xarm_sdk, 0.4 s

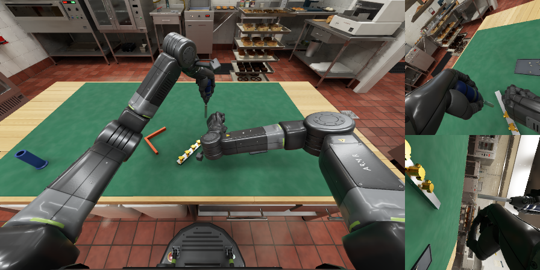R 555 -100 146, 55 -68 -50, 83 53 18, 0, tips 18 41 106, 19 53 107, 6 45 66, -10 42 59, -22 41 53. L 599 -15 272, 1 -3 -100, -83 55 -3, 21, tips 22 -29 124, 24 -66 125, 4 -63 124, -10 -44 56, -21 -42 51. Base. Head 0 46. Camera 105 0 593, 65 0 -76, 0 -100 0
right.set_servo_cartesian([555.4, -100.1, 146.3, 159.9, 58.1, 105.7])
right.set_gripper_position(0)
right.move_thumb(18.4, 40.7, 105.9)
right.move_index(19.5, 53.5, 107.2)
right.move_middle(6.5, 44.7, 65.6)
right.move_ring(-10.0, 41.5, 59.0)
right.move_little(-21.7, 40.9, 53.4)
left.set_servo_cartesian([599.3, -15.4, 272.0, -178.5, -1.3, -123.4])
left.set_gripper_position(183)
left.move_thumb(22.0, -28.9, 124.2)
left.move_index(23.7, -65.7, 125.4)
left.move_middle(3.6, -63.4, 124.4)
left.move_ring(-9.9, -43.6, 55.6)
left.move_little(-21.3, -41.6, 51.1)
base.move(0.0, 0.0, 0.0)
head.move(0.0, 45.7)

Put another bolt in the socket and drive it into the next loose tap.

right.set_servo_cartesian([572.9, -47.7, 155.5, 156.3, 76.6, 110.8])
right.move_thumb(18.0, 42.5, 105.1)
right.move_index(19.4, 51.0, 106.2)
right.move_middle(6.5, 44.7, 65.7)
right.move_ring(-10.1, 41.5, 58.9)
right.move_little(-21.2, 40.8, 52.7)
left.set_servo_cartesian([619.8, -35.2, 322.5, -177.8, -1.5, -132.4])
left.set_gripper_position(50)
left.move_thumb(19.7, -60.9, 111.1)
left.move_index(21.5, -51.4, 121.1)
left.move_middle(4.7, -47.3, 116.4)
left.move_ring(-9.9, -43.6, 55.5)
left.move_little(-21.2, -41.6, 51.1)
